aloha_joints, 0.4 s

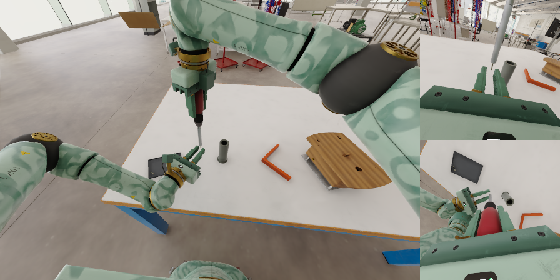R joints 112 -5 -81 65 140 -124 55, 510 77 1057, 1 2 -100, 86 -51 0, 35. L joints 82 38 -125 121 -20 -88 -36, 501 80 874, 90 -43 -7, -43 -90 0, 16. Torso joints 264. Base. Head 6 48. Camera 177 8 1297, 67 6 -74, 10 -100 0
[1.430, 0.659, -2.182, 2.110, -0.353, -1.530, -0.630, 0.15, 1.951, -0.087, -1.421, 1.132, 2.443, -2.170, 0.966, 0.32, 0.264, 0.000, 0.000, 0.000, 0.096, 0.833]

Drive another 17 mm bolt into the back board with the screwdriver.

[1.417, 0.690, -2.187, 2.149, -0.368, -1.539, -0.620, 0.22, 1.969, -0.074, -1.420, 1.139, 2.468, -2.183, 0.971, 0.22, 0.264, 0.000, 0.000, 0.000, 0.096, 0.833]
